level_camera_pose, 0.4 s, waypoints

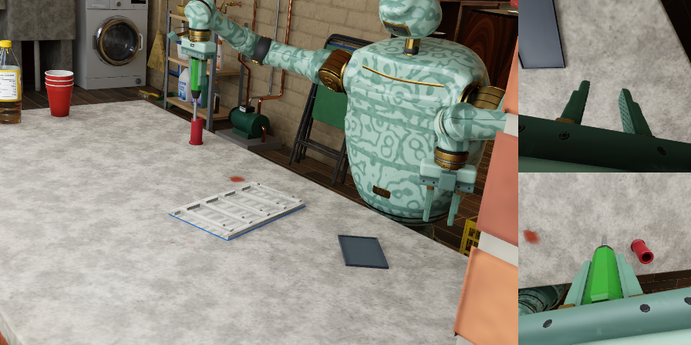R -152 414 1934, 1 100 2, -69 -1 72, 31. L 432 524 1271, -1 100 -1, 97 0 -24, 40. Base. Camera 1415, 3 34 94, 100 -9 0
R462603733501600502431499572031 L608631568499600499597500476040 B500500500

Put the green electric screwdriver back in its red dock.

R461604734501600501431500572021 L608631568500600499597500476040 B479450447
